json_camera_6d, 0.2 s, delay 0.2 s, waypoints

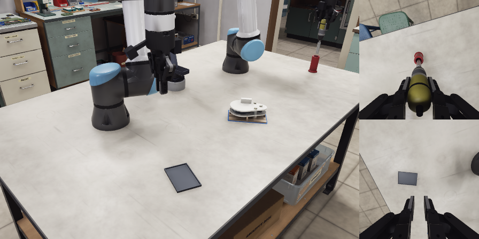R -50 -98 853, 0 87 49, -46 -43 77, 18. L 749 -493 1621, 1 86 50, 50 43 -75, 33. Camera 628, 0 -87 -50
{"right": {"position": [-0.050, -0.098, 0.853], "rotation": [-0.886, 0.224, -0.407, -0.464, -0.434, 0.772], "gripper": 0.018}, "left": {"position": [0.749, -0.493, 1.621], "rotation": [0.865, -0.262, 0.428, 0.502, 0.431, -0.750], "gripper": 0.033}}

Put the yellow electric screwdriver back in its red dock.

{"right": {"position": [-0.050, -0.098, 0.853], "rotation": [-0.886, 0.214, -0.412, -0.464, -0.440, 0.769], "gripper": 0.018}, "left": {"position": [0.749, -0.490, 1.623], "rotation": [0.865, -0.262, 0.428, 0.502, 0.431, -0.750], "gripper": 0.023}}
